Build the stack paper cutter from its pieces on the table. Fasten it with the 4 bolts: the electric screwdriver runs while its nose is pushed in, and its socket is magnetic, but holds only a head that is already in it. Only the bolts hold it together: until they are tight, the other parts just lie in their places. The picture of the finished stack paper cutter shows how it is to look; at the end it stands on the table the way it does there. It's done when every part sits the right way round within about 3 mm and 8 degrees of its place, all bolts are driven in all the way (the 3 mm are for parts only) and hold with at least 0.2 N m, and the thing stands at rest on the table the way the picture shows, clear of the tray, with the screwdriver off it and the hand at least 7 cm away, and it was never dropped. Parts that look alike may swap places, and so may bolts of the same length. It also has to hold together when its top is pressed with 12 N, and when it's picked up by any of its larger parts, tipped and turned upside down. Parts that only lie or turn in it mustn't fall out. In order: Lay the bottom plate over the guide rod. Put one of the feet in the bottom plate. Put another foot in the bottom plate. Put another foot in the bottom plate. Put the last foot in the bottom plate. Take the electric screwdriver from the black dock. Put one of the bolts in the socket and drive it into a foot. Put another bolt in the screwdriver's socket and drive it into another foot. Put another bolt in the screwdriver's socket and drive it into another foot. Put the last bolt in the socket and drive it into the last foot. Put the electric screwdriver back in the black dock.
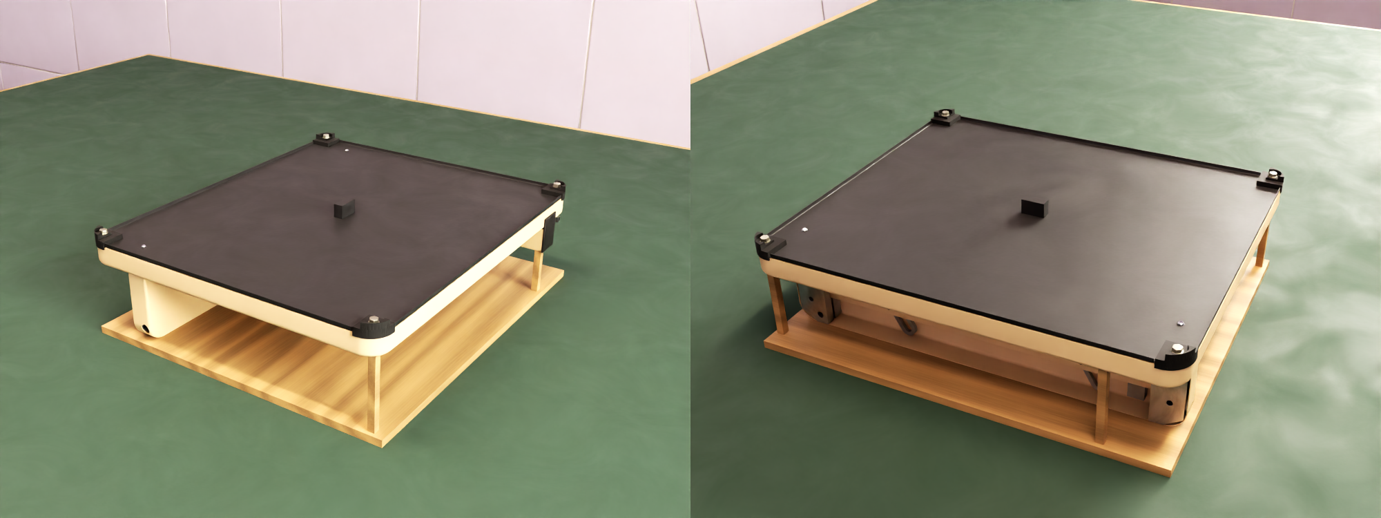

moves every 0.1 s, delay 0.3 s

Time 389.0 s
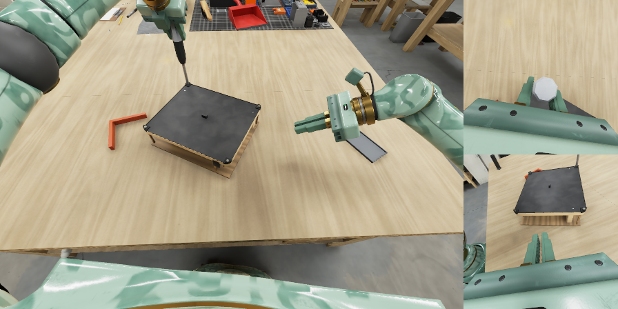C557 R541592329420558515517498598006e622570258 L459568402505586551599501488028e423537311

hold
hold
hold
hold
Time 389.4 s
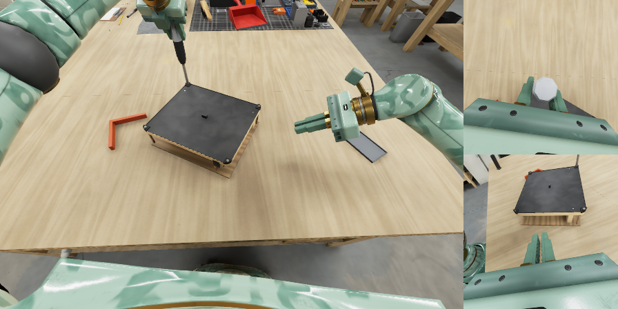C557 R541592329420558515517498598006e622570258 L459568402505586551599501488028e423537311

hold
hold
hold
hold
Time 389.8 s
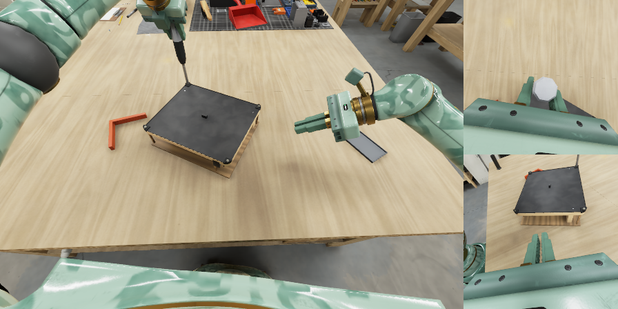C557 R541592329420558515517498598006e622570258 L459568402505586551599501488028e423537311

hold
hold
hold
hold
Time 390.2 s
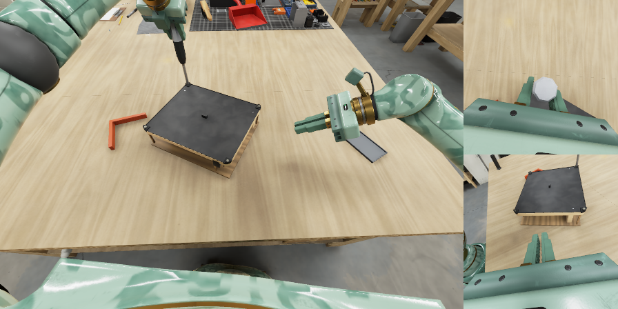C557 R541592329420558515517498598006e622570258 L459568402505586551599501488028e423537311

hold
L499507500
L499504500
L499498500
